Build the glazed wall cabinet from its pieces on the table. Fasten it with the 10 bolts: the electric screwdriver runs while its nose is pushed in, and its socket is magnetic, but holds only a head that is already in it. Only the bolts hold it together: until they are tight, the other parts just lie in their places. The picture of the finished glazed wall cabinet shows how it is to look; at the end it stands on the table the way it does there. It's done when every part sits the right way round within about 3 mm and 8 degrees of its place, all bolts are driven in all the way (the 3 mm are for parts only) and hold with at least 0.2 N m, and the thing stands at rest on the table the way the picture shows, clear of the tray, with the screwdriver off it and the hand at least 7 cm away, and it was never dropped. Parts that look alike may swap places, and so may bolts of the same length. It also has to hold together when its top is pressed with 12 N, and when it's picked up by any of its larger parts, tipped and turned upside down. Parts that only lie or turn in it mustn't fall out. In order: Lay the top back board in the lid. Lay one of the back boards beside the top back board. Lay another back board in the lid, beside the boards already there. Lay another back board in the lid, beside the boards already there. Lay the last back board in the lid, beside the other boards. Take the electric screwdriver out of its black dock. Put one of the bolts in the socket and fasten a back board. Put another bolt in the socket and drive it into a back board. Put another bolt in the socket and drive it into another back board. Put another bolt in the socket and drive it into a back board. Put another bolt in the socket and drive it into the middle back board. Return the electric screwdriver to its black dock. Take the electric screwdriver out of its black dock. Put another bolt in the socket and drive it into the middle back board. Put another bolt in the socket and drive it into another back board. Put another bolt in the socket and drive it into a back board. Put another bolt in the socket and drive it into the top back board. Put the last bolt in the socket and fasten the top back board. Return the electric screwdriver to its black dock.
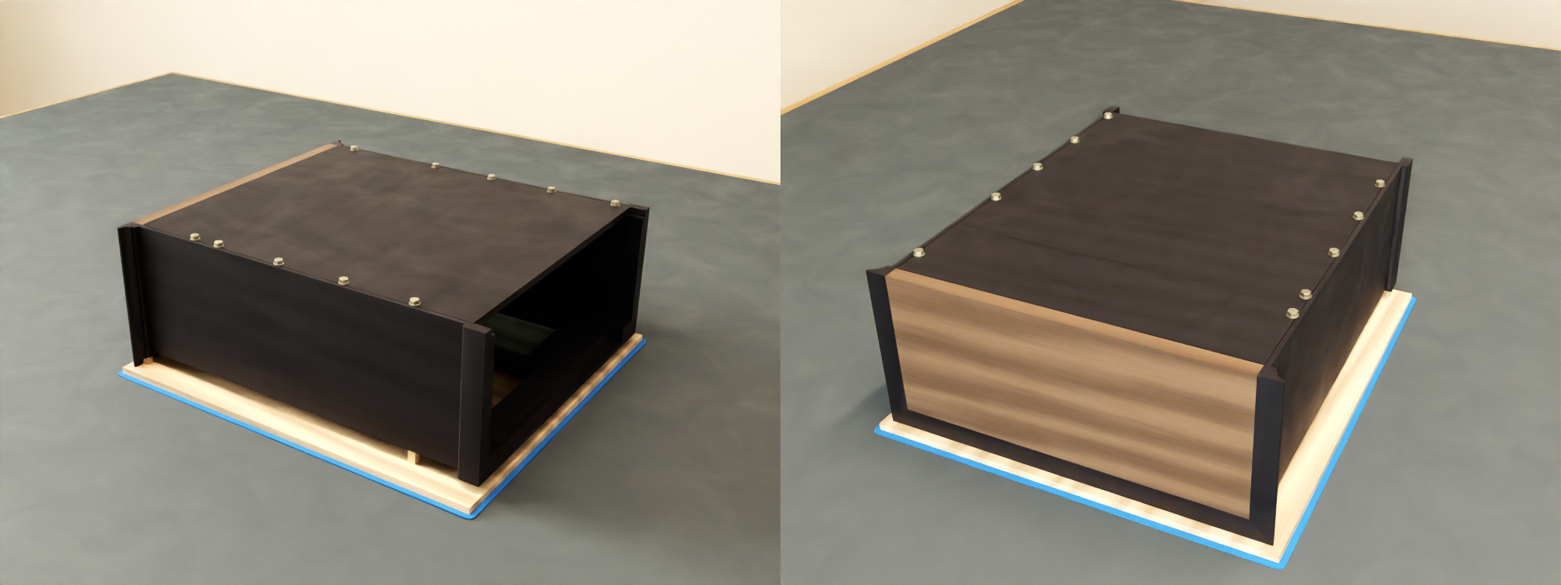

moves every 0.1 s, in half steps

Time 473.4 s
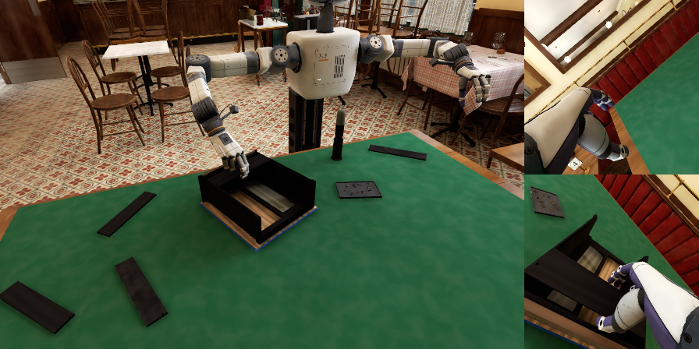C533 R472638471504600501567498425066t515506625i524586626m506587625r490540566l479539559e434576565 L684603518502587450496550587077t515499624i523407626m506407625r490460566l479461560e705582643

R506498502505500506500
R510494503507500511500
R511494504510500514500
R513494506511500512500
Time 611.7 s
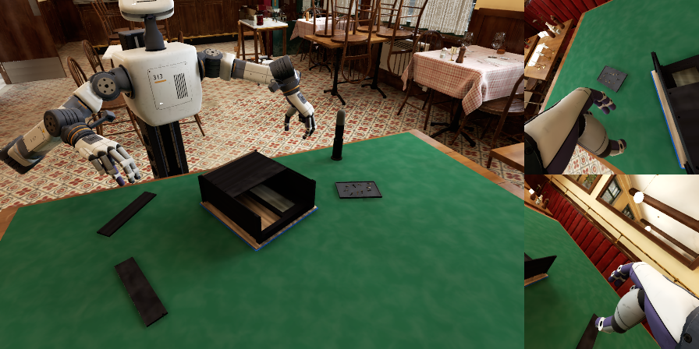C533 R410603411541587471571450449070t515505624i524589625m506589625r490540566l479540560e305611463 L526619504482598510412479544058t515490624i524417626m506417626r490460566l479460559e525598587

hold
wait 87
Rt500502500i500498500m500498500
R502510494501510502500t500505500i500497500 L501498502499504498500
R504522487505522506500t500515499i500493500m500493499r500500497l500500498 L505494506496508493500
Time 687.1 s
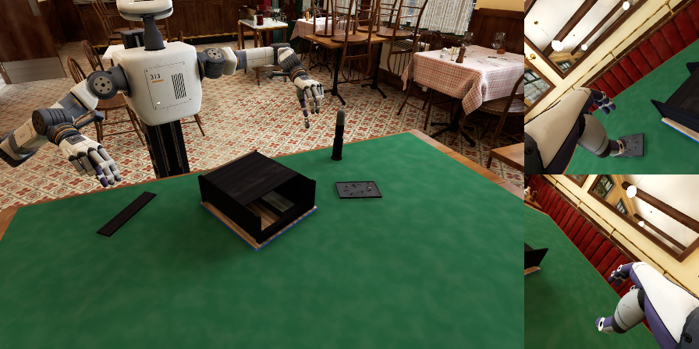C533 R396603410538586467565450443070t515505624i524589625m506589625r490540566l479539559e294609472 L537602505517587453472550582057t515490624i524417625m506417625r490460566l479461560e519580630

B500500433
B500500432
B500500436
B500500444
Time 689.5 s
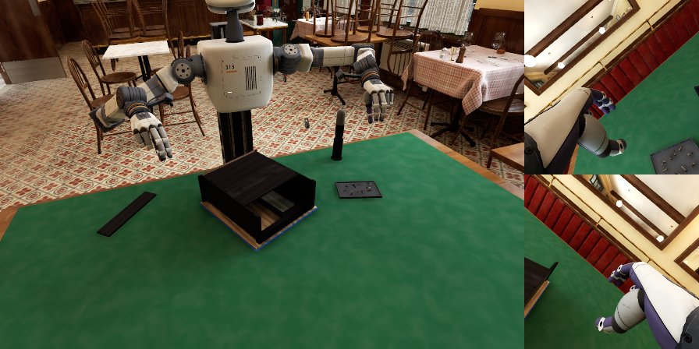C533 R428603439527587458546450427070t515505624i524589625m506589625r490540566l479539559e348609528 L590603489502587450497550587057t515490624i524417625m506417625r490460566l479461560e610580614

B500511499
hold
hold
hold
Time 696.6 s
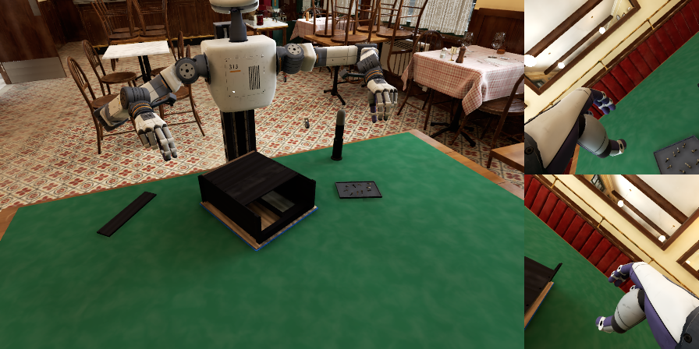C533 R428604440527587459547451426065t515508624i524587625m506588625r490540566l479539559e349608530 L592602489502587450497550587057t515490624i524417625m506417625r490460566l479461560e612580614

R450548514512482508500t501524497i499487499m500487498
R440560519514478510500t500493500i500502500m500502500r500500501l500500502e483498543
R433568519515476513500l500500502
R429572520517476513500
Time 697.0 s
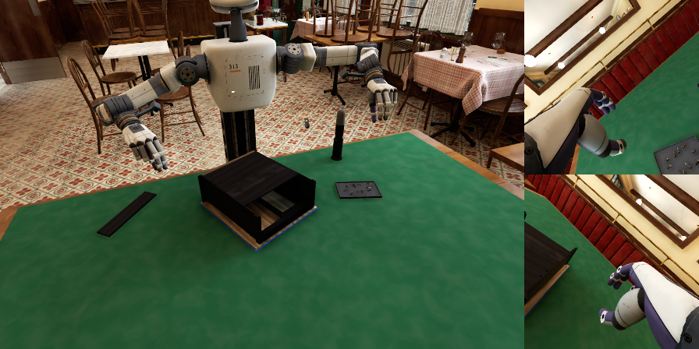C533 R417616444525592471560461430055t515514624i523583625m506584625r490540565l479539559e346607539 L592602489502587450497550587057t515490624i524417625m506417625r490460566l479461560e612580614

R425572521516476515500l500500501
R425574521516474515500
R428576522514474517500
R431576521514474517500
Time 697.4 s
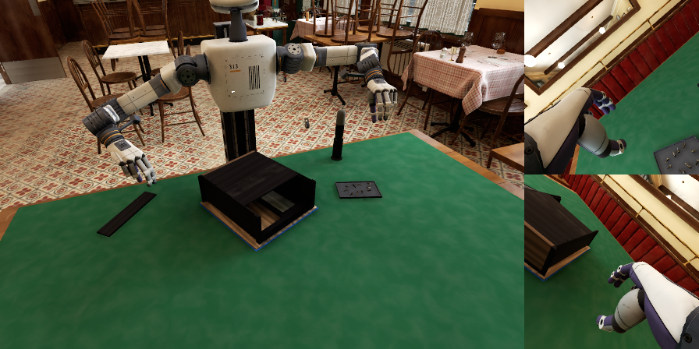C533 R402631449520597485575475439063t515508624i523586625m506586625r490540566l479539560e346610543 L592602489502587450497550587057t515490624i524417625m506417625r490460566l479461560e612580614

R432574523513474519500
R432572523513474519500
R430572523511476520500
R435572520511476520500
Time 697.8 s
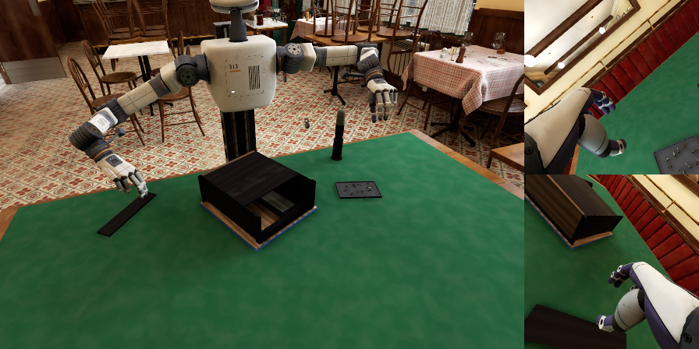C533 R388646454510599495587489452063t515508624i523586625m506586625r490540566l479539560e345610544 L592602489502587450497550587057t515490624i524417625m506417625r490460566l479461560e612580614

R442568518509480517500
R458556514507484512500
R477548508
R491536501
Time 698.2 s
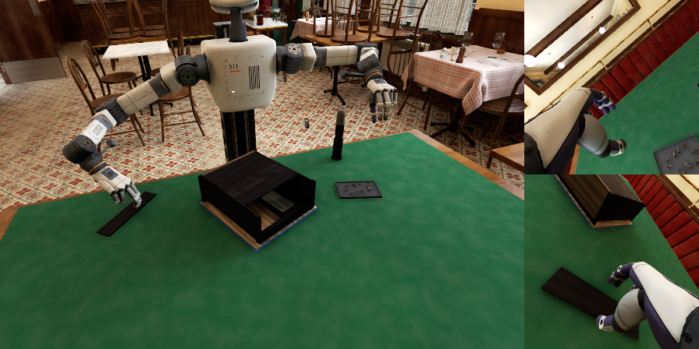C533 R378658457501600500592499462063t515508624i523586625m506586625r490540566l479539560e346611543 L592602489502587450497550587057t515490624i524417625m506417625r490460566l479461560e612580614

R498520499499500502500
hold
hold
hold
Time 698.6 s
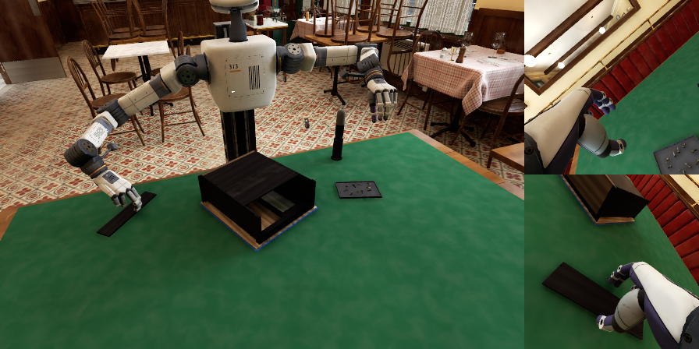C533 R378660457500600500592500462063t515508624i523586625m506586625r490540566l479539560e346611543 L592602489502587450497550587057t515490624i524417625m506417625r490460566l479461560e612580614

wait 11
R500502500
R500508500
R498512499
R498514499
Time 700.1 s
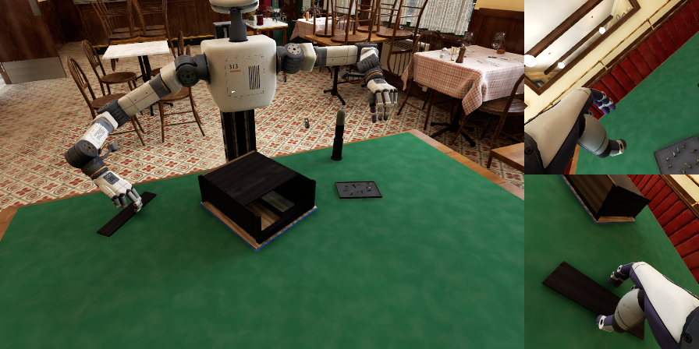C533 R378662457500600500592500462063t515508624i523586625m506586625r490540566l479539560e346612543 L592602489502587450497550587057t515490624i524417625m506417625r490460566l479461560e612580614

R498512499
R500512500
R500512500
R500514500
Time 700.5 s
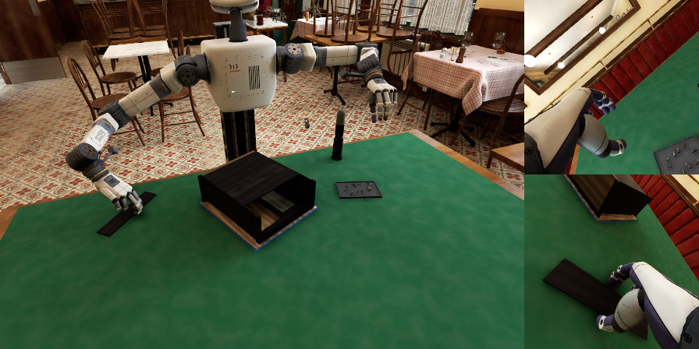C533 R378664457500600500592500462063t515508624i523586625m506586625r490540566l479539560e347613543 L592602489502587450497550587057t515490624i524417625m506417625r490460566l479461560e612580614

R500514500
R500500500
hold
hold
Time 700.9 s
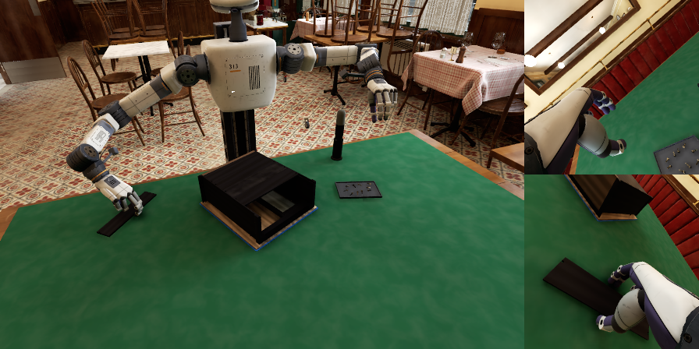C533 R378665457500600500592500462064t515508624i523586625m506586625r490540566l479539560e347613543 L592602489502587450497550587057t515490624i524417625m506417625r490460566l479461560e612580614

hold
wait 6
Rt500506500i500495500m500495500
hold
R498502499i500495500
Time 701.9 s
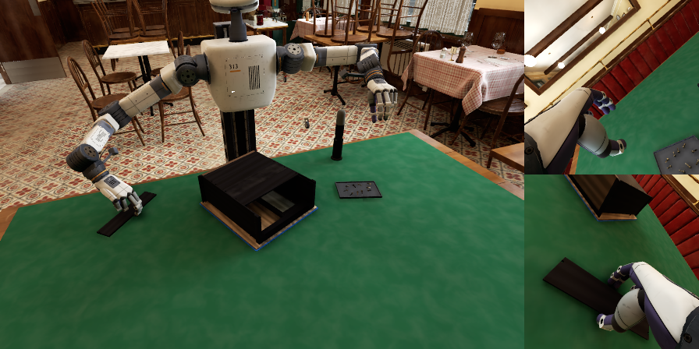C533 R378665457500600500592500462057t515511624i523582625m506583625r490540566l479539560e347613543 L592602489502587450497550587057t515490624i524417625m506417625r490460566l479461560e612580614

Rt500505500i500495500m500495500
Ri500495500m500495500
Ri500495500m500495500
Rt500505500i500501500m500495500
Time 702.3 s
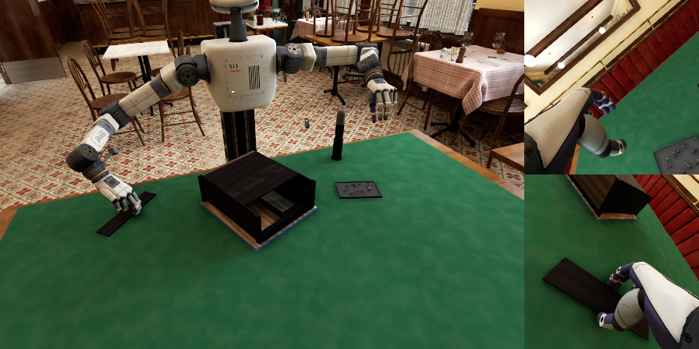C533 R378665457500600500592500462050t515513625i523578625m506577625r490540566l479539560e347613543 L592602489502587450497550587057t515490624i524417625m506417625r490460566l479461560e612580614

Rt500506500i500497500m500498500
R500502500t500508499r500500499l500500498
Rt500508499i500495499m500497499r500501498
Rt500508499m500496499
Rr500500498l500501499
Rl500501499
R500502500r500500499
hold
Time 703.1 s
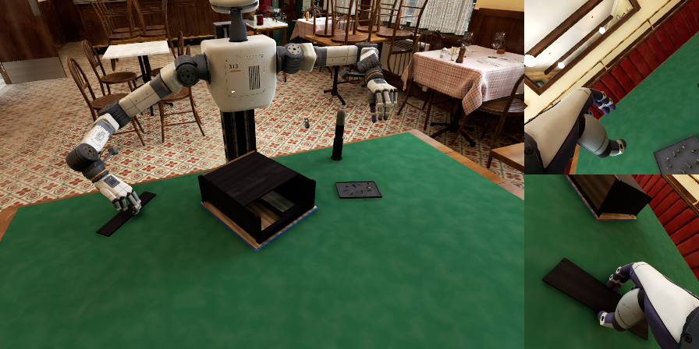C533 R378664457500600500592500462045t515515624i524575625m506575625r490540563l479540557e347613543 L592602490502587450497550587057t515490624i524417625m506417625r490460566l479461560e612580614

Rt500507500i500497500m500497500
Rt500506500i500497500
Rt500507499i500496500m500496499
Rt501508499i500495500m500495499r500500499l500500499
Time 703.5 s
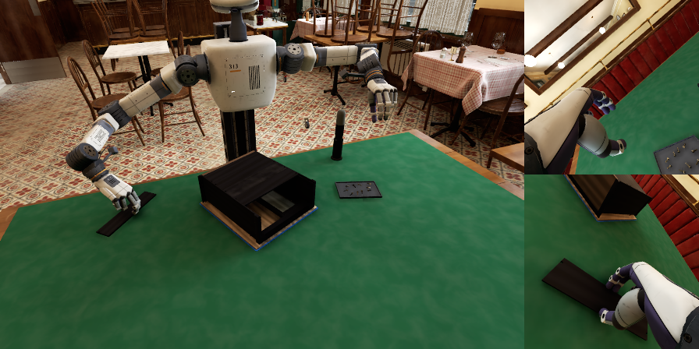C533 R378664457500600500592500462038t515520624i524572625m506573625r490541563l479540557e347613543 L592602490502587450497550587057t515490624i524417625m506417625r490460566l479461560e612580614

Rt501509499m500495499e521540500
Rt501510498i499495499m500494499
Rt501511498i499495499r500501499l500500499
Rt501513498m500494498
Ri499494499m500493498r500501498
R500504500t501515497l500500499
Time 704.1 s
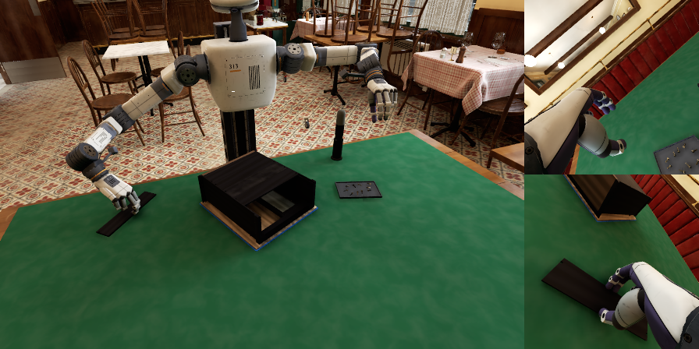C533 R378664457501600500592499462037t515520624i524571625m506573625r490542561l478540555e349618543 L592602490502587450497550587057t515490624i524417625m506417625r490460566l479461560e612580614

Rt501516497i499493499m500492498
Rt501517497m500491498l500501499
R499502502t501518496i499492498r500500499
Rt501520495m500490497l500501499
Rt502521495i499491498
R500502500t502522495m500489497r499500499
Rt502523494i499490497m500489496l500500499
Rt502524493i499489497m499488496r500501499
Rt502525493r500501499
Rt502526493i499488497m499487496r500501499l501500499e507512498
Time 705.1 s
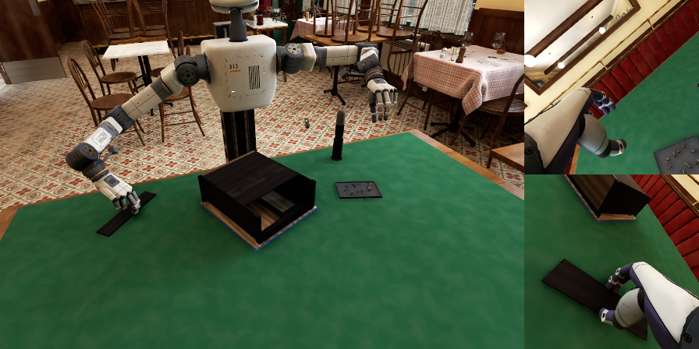C533 R378664457500600500592499462037t515520624i523571625m506573625r490543558l478541553e349618543 L592602489502587450497550587057t515490624i524417625m506417625r490460566l479461560e612580614

Rt503527492r500500499
Rt503528492i499487497m500486496r500500499
Rt503530491m500486495r500500499l500501499
Ri499486497m500485495
Rr500501499
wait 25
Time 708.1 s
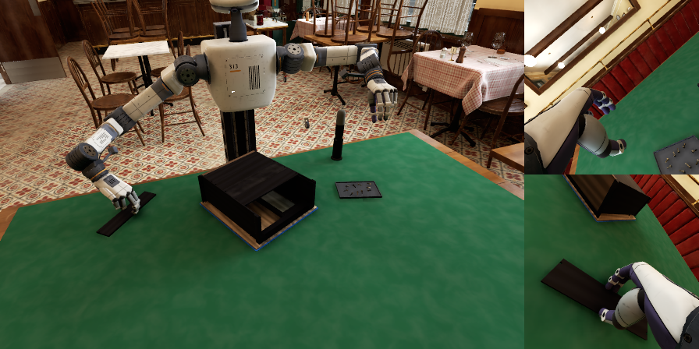C533 R378664457501600500592499461037t515520624i524570625m507573625r490543556l478542551e350619543 L592602489502587450497550587057t515490624i524417625m506417625r490460566l479461560e612580614

R500496500
R500484500
R502470499500500500500i498487496
R507456498
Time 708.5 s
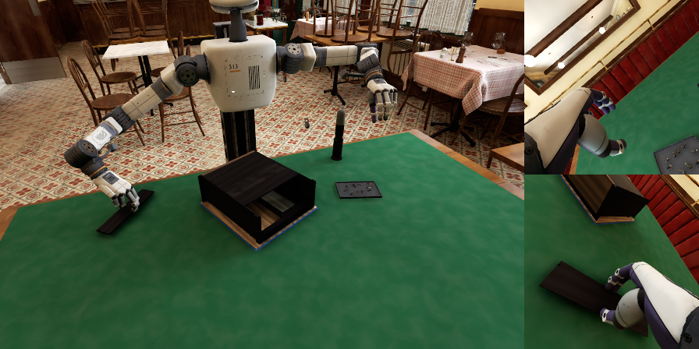C533 R378660457501600500592499461036t513520624i524569625m507573625r490543556l478542551e350618543 L592602489502587450497550587057t515490624i524417625m506417625r490460566l479461560e612580614

R516448496500502500500
R527440494500504500500
R536436492500506500500
R540434491500508500500
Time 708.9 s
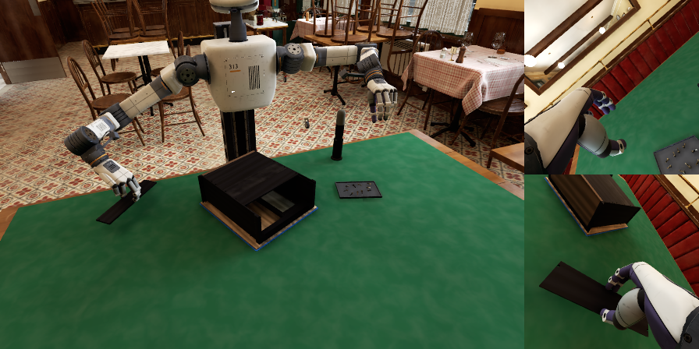C533 R384648455500600500591500459036t513520624i524569625m507573625r490543556l478542551e348615541 L592602489502587450497550587057t515490624i524417625m506417625r490460566l479461560e612580614

R546438493500508500500
R553442491500506500500
R559448491500506500500
R566452491498506499500
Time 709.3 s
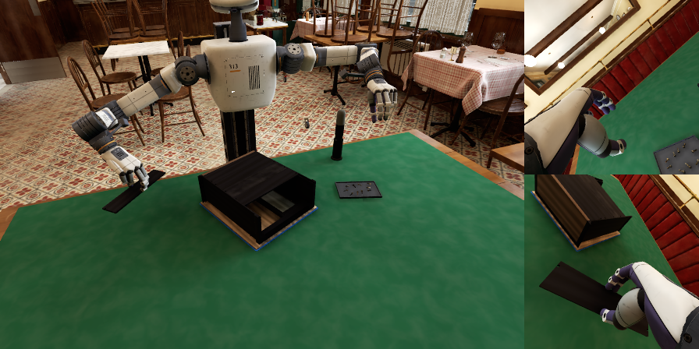C533 R394637454500600500589500454036t513520624i524569625m507573625r490543556l478542551e348610537 L592602489502587450497550587057t515490624i524417625m506417625r490460566l479461560e612580614

R569456492499508498500
R572460491501508498500
R572466489500506500500
R572472489500506500500
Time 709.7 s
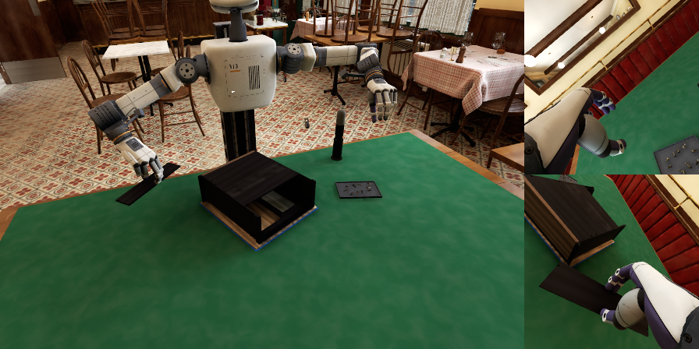C533 R409629452500600500587500450036t513520624i524569625m507573625r490543556l478542551e350608530 L592602489502587450497550587057t515490624i524417625m506417625r490460566l479461560e612580614

R575476487498506499500
R577478488499508498500
R579482489499506498500
R579484489500506500500
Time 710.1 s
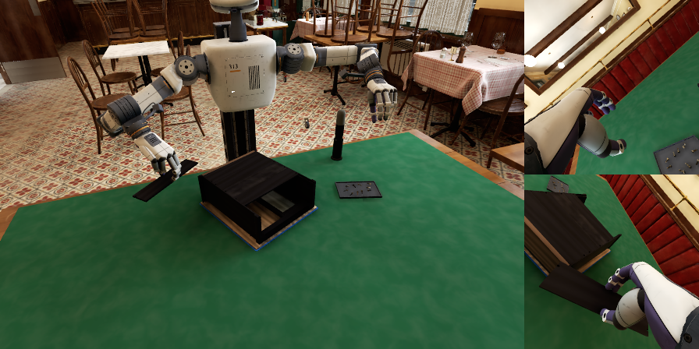C533 R424625449500600500584499446036t513520624i524569625m507573625r490543556l478542551e356611521 L592602489502587450497550587057t515490624i524417625m506417625r490460566l479461560e612580614

R578486490500506500500
R577490488498508499500
R575494487498508499500
R575498487500506500500
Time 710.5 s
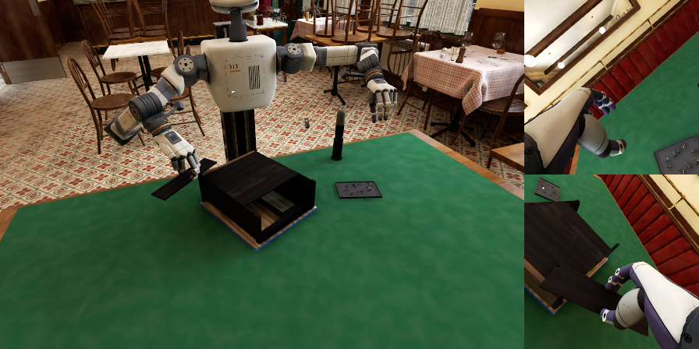C533 R440623447500600499581499442036t513520624i524569625m507573625r490543556l478542551e366614511 L592602489502587450497550587057t515490624i524417625m506417625r490460566l479461560e612580614

R577500486500506500500
R577502486500506500500
R579500487498508499500
R577502488498506499500
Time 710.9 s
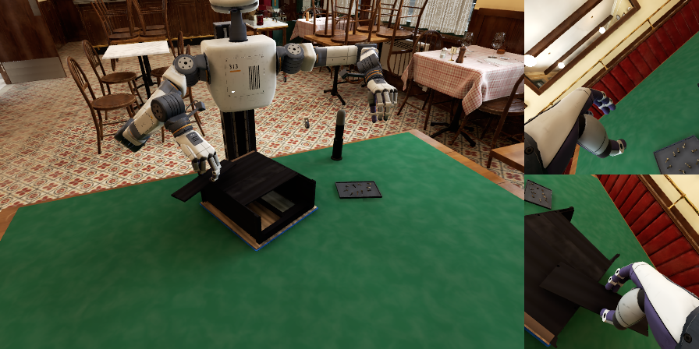C533 R455623444500600499579500438036t513520624i524569625m507573625r490543556l478542551e378617502 L592602489502587450497550587057t515490624i524417625m506417625r490460566l479461560e612580614

R576504490498506499500
R577506488500506500500
R577504488500508500500
R579504487498508499500
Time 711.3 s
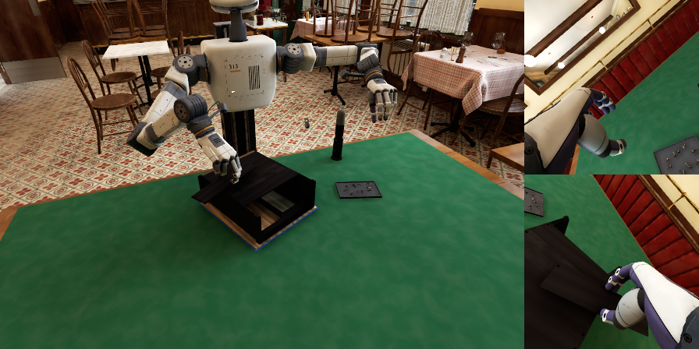C533 R471624442500600499576500434036t513520624i524569625m507573625r490543556l478542551e391618496 L592602489502587450497550587057t515490624i524417625m506417625r490460566l479461560e612580614

R579504487498506499500
R577506486498506499500
R577506486500506500500
R579508489500508500500
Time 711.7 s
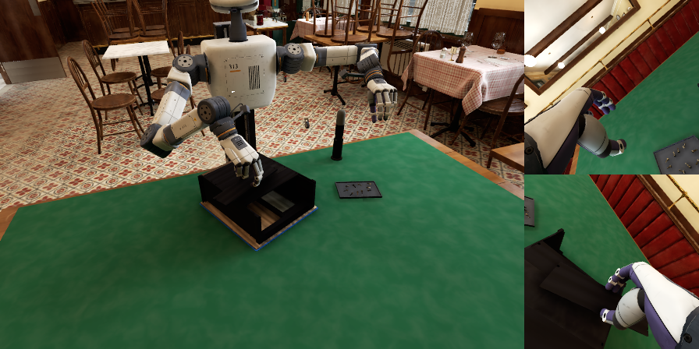C533 R486626439500600499573500431036t513520624i524569625m507573625r490543556l478542551e404618492 L592602489502587450497550587057t515490624i524417625m506417625r490460566l479461560e612580614

R581506489498508499500
R581506489498506499500
R579504489498506499500
R574502489498506499500
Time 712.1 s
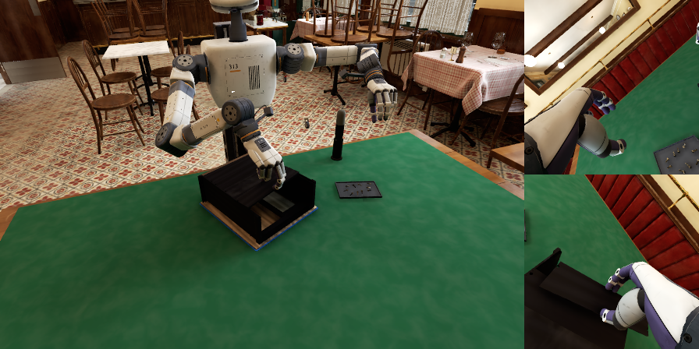C533 R503627437500600499569499428036t513520624i524569625m507573625r490543556l478542551e419616489 L592602489502587450497550587057t515490624i524417625m506417625r490460566l479461560e612580614

R563504492498506499500
R548510494
R531518495500502500500
R514522496500502500500
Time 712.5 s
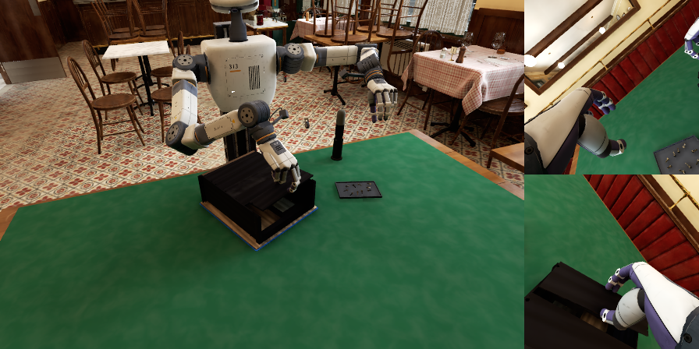C533 R511629436499600498568499426036t513520624i524569625m507573625r490543556l478542551e428615489 L592602489502587450497550587057t515490624i524417625m506417625r490460566l479461560e612580614

R502520499
hold
hold
R500500500
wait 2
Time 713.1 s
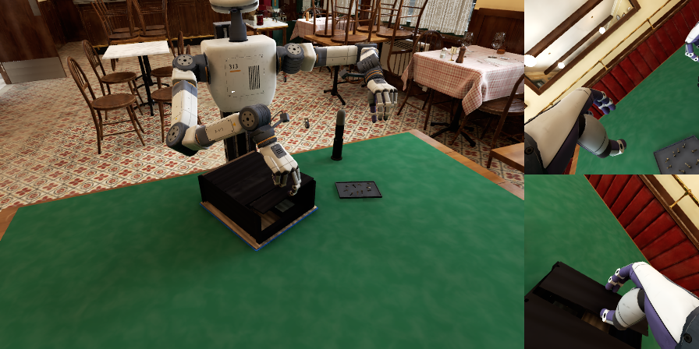C533 R511631436499600498567499426036t513520624i524569625m507573625r490543556l478542551e428616489 L592602489502587450497550587057t515490624i524417625m506417625r490460566l479461560e612580614

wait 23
R500502500500502500500
R498506499500506500500
R498510499500510500500
R499512498498512499500
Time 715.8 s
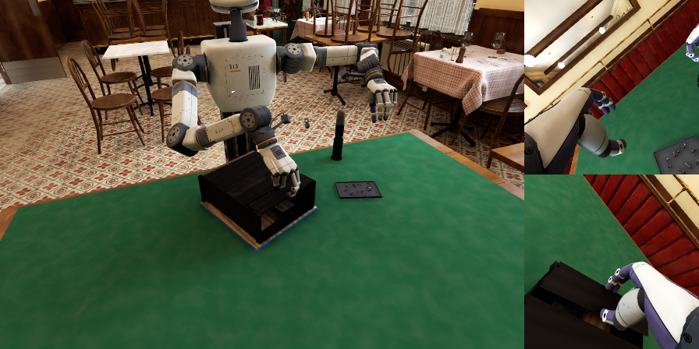C533 R511633435500600498564499423036t513520624i524569625m507573625r490543556l478542551e428617490 L592602489502587450497550587057t515490624i524417625m506417625r490460566l479461560e612580614

R501512498498510499500
R500512500
R500512500
R500510500
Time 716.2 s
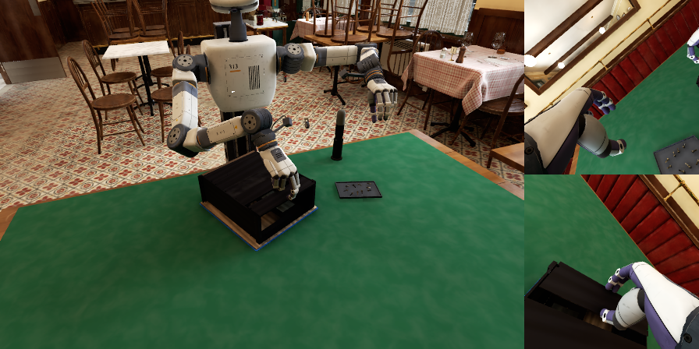C533 R511635435500600498561498421036t513520624i524569625m507573625r490543556l478542551e428618490 L592602489502587450497550587057t515490624i524417625m506417625r490460566l479461560e612580614

R500500500
hold
hold
hold
hold
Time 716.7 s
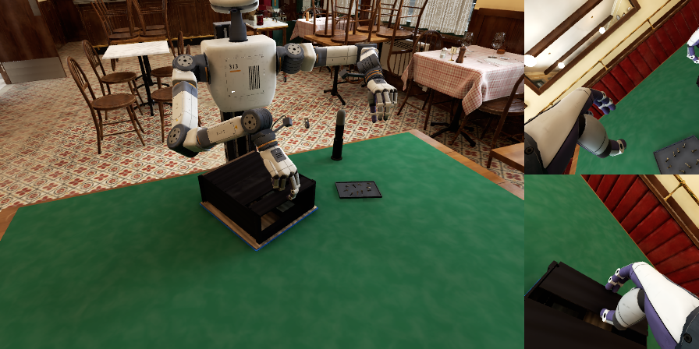C533 R511635435500600498561498421036t513520624i524569625m507573625r490543556l478542551e428618490 L592602489502587450497550587057t515490624i524417625m506417625r490460566l479461560e612580614

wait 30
R502500501
R503500503
hold
hold
R502500501
hold
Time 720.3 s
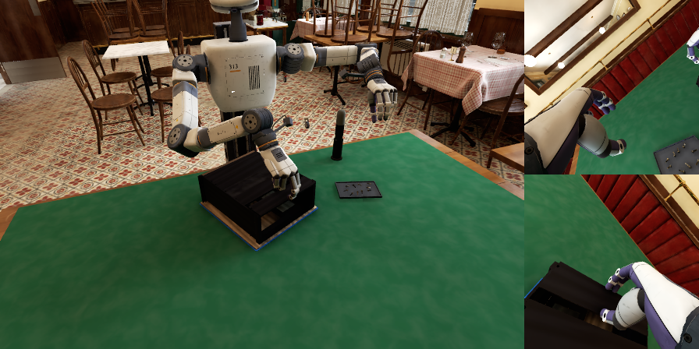C533 R512635436500600498561498421036t513520624i524569625m507573625r490543556l478542551e428618490 L592602489502587450497550587057t515490624i524417625m506417625r490460566l479461560e612580614

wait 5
R500500500502500501500
R500502500502500499500
hold
R500502500501500498500
